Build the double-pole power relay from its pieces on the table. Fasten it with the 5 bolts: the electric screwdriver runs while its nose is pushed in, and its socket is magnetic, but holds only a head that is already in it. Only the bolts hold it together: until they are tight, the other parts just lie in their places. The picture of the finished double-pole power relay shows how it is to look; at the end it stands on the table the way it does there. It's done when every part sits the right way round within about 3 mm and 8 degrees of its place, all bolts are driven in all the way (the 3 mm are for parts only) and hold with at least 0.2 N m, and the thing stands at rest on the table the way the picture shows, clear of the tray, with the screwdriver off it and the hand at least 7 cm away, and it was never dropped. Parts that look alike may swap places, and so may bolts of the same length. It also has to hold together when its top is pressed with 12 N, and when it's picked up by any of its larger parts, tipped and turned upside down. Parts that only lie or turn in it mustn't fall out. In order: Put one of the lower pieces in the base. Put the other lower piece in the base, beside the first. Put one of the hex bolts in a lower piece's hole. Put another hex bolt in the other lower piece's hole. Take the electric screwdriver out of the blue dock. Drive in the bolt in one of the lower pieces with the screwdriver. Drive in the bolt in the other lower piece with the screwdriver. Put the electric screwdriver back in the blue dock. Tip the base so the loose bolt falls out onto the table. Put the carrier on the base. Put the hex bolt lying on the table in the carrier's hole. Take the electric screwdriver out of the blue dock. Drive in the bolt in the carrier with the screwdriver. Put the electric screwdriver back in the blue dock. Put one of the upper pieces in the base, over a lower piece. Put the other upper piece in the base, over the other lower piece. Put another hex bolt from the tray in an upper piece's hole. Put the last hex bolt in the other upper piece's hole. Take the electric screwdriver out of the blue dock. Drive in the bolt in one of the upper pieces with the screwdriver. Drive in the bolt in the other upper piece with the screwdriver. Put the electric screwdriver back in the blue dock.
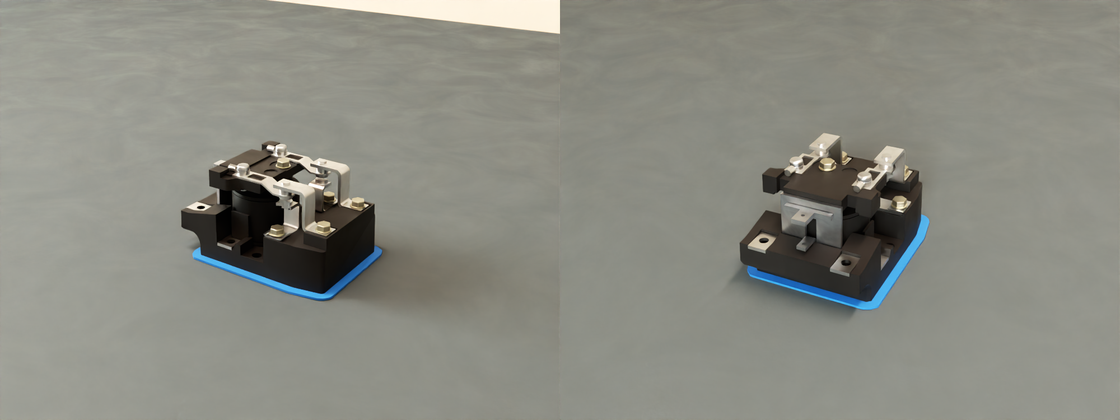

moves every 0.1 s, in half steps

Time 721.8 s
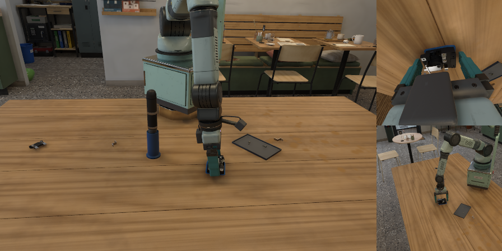C527 R523624426517599498513500599094e505491459

hold
R500502500
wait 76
R500500500500500500460
R500500500500500500460
R500500500500500500460
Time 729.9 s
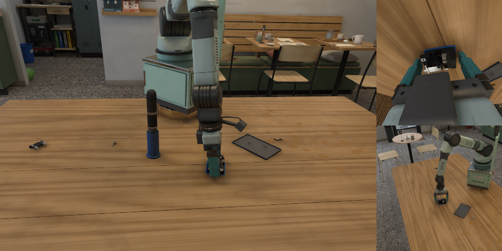C527 R524624426517599498513500599094e505492459

R500500500500500500460
R500500500500500500460
R500500500500500500490
R500500500500500500490
R500500500500500500490
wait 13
R499498502
R499496502
hold
R497494501
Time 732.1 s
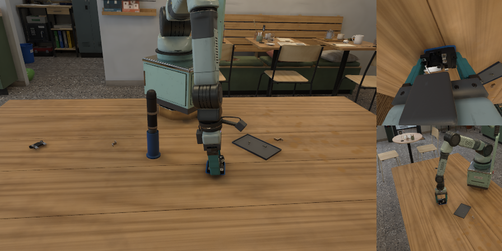C527 R524624426517599498513500599077e505491459

hold
hold
hold
hold
hold
hold
hold
R500498500
hold
hold
R500498500
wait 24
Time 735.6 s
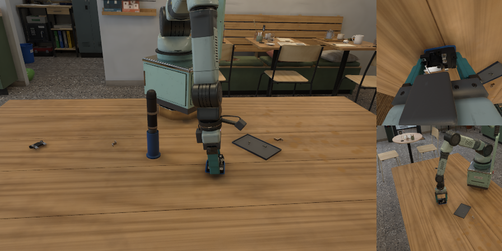C527 R523623426517599498513500599077e505491459

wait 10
R501498498
R505496496
R510496494500500504500
R516496493501500510500
R517496489504500514500
